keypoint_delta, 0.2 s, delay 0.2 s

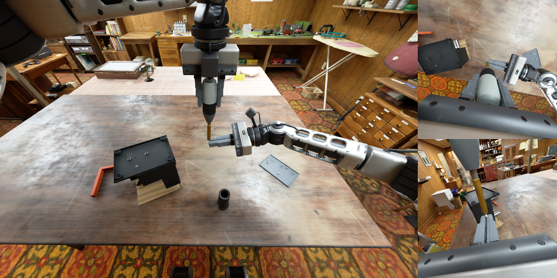R 12 349 321, -98 22 0, 0 0 100, 2. L 1 190 320, -1 100 -1, 100 1 0, 37. Base. Head 0 46. Camera 564, 0 72 70, 100 0 0

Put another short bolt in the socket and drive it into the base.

R500499500500500503499500494 L498500498491500491513501511 B500500500
